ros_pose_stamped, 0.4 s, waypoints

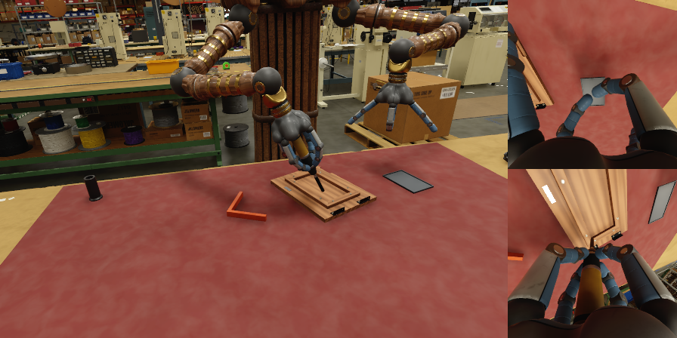R 745 -152 162, 13 42 -90, 69 61 38, 25, tips 0 -23 178, 21 -1 178, 0 22 177, -22 1 178. L 568 231 169, 0 0 -100, -81 58 0, 5, tips 0 12 163, 146 0 157, 0 -12 163, -146 0 157. Base. Camera 1594 -454 589, -89 13 -44, 17 98 -5
right_pose: {position: {x: 0.7454, y: -0.1520, z: 0.1618}, orientation: {x: -0.379, y: -0.898, z: -0.222, w: 0.024}}
right_gripper: {position: 0.0248}
right_thumb: {thumb_x: 0.0000, thumb_y: -0.0227, thumb_z: 0.1780}
right_index: {index_x: 0.0211, index_y: -0.0005, index_z: 0.1776}
right_middle: {middle_x: 0.0000, middle_y: 0.0217, middle_z: 0.1773}
right_ring: {ring_x: -0.0220, ring_y: 0.0013, ring_z: 0.1779}
left_pose: {position: {x: 0.5684, y: 0.2306, z: 0.1694}, orientation: {x: 0.456, y: -0.890, z: 0.000, w: 0.002}}
left_gripper: {position: 0.0050}
left_thumb: {thumb_x: 0.0000, thumb_y: 0.0123, thumb_z: 0.1631}
left_index: {index_x: 0.1459, index_y: 0.0001, index_z: 0.1575}
left_middle: {middle_x: 0.0004, middle_y: -0.0123, middle_z: 0.1629}
left_ring: {ring_x: -0.1460, ring_y: 0.0000, ring_z: 0.1574}
base: {forward: 0.0000, left: 0.0000, turn_left: 0.000}

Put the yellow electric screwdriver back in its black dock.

right_pose: {position: {x: 0.7142, y: -0.2458, z: 0.2436}, orientation: {x: -0.382, y: -0.903, z: -0.196, w: 0.018}}
right_gripper: {position: 0.0096}
right_thumb: {thumb_x: -0.0040, thumb_y: 0.0055, thumb_z: 0.1591}
right_index: {index_x: -0.0010, index_y: 0.0006, index_z: 0.1655}
right_middle: {middle_x: 0.0016, middle_y: -0.0092, middle_z: 0.1574}
right_ring: {ring_x: 0.0188, ring_y: -0.0078, ring_z: 0.1461}
left_pose: {position: {x: 0.5682, y: 0.2304, z: 0.1695}, orientation: {x: 0.456, y: -0.890, z: 0.000, w: 0.002}}
left_gripper: {position: 0.0049}
left_thumb: {thumb_x: 0.0000, thumb_y: 0.0123, thumb_z: 0.1634}
left_index: {index_x: 0.1456, index_y: 0.0001, index_z: 0.1576}
left_middle: {middle_x: 0.0004, middle_y: -0.0121, middle_z: 0.1629}
left_ring: {ring_x: -0.1465, ring_y: 0.0000, ring_z: 0.1572}
base: {forward: 0.0001, left: -0.0001, turn_left: 0.000}
